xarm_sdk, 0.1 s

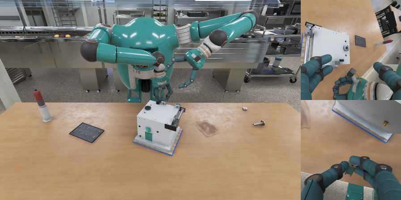R 312 114 114, 1 18 -98, 17 -97 -18, 4, tips 0 -12 145, 12 6 145, -12 13 147. L 426 144 298, 18 -72 -67, -39 -68 62, 79, tips 0 52 146, 12 -44 147, -12 -43 147. Base. Camera 1094 40 607, -84 0 -54, 0 100 0
right.set_servo_cartesian([312.2, 113.7, 113.7, -169.7, -2.1, 9.4])
right.set_gripper_position(28)
right.move_thumb(0.0, -12.1, 145.1)
right.move_index(11.5, 5.6, 145.0)
right.move_middle(-11.5, 12.8, 147.0)
left.set_servo_cartesian([426.1, 144.3, 298.0, 137.0, -23.9, -9.4])
left.set_gripper_position(530)
left.move_thumb(0.0, 52.4, 145.7)
left.move_index(11.5, -44.0, 146.9)
left.move_middle(-11.5, -42.6, 146.7)
base.move(0.0, 0.0, 0.0)

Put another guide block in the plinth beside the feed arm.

right.set_servo_cartesian([338.0, 109.2, 145.7, -162.8, 2.9, -10.9])
right.set_gripper_position(0)
right.move_thumb(0.0, -8.2, 143.6)
right.move_index(11.5, 6.6, 145.4)
right.move_middle(-11.5, 7.8, 145.3)
left.set_servo_cartesian([426.1, 144.8, 298.7, 137.0, -23.9, -9.2])
left.set_gripper_position(409)
left.move_thumb(0.0, 43.8, 145.7)
left.move_index(11.5, -31.9, 146.9)
left.move_middle(-11.5, -30.6, 146.7)
